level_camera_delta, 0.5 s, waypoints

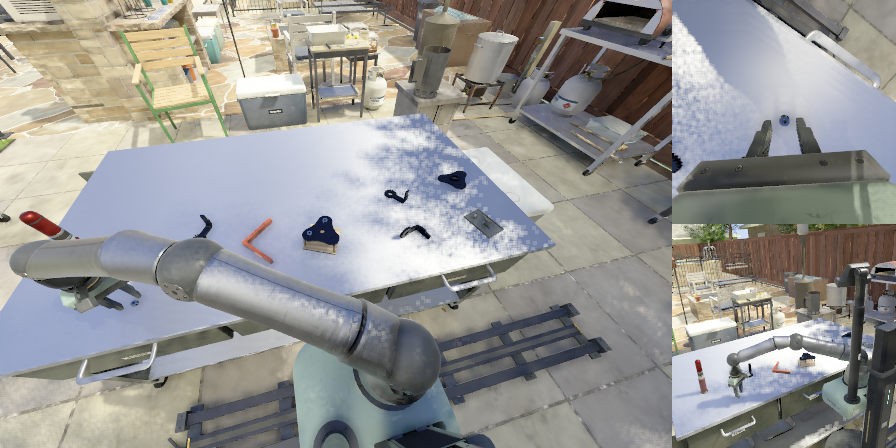R -576 614 219, 1 100 0, -66 0 -75, 34. Base. Head -13 52. Camera 650, 0 78 62, 100 0 0

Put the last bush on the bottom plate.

R498521500500500500500 B500501500
